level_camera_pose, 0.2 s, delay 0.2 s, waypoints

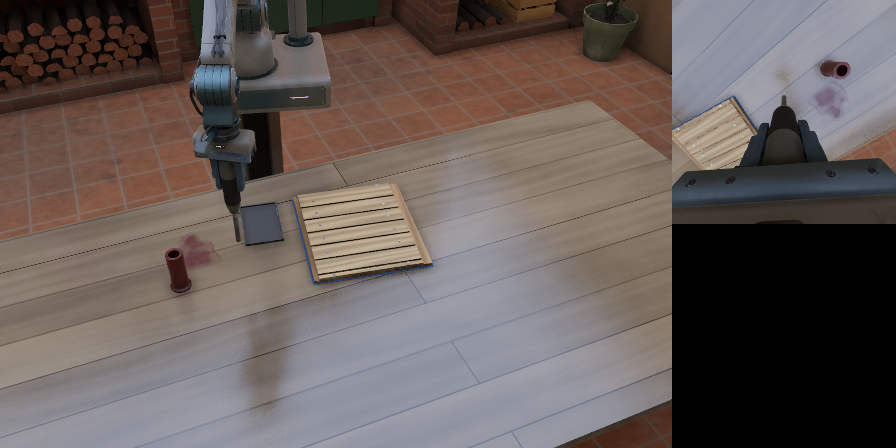R -218 813 1041, 0 100 0, -98 0 19, 34. Base. Camera 1097, 0 66 75, 100 0 0
R446703510500600500402500519034 B500500500

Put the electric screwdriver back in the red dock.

R422703507500600500402500519024
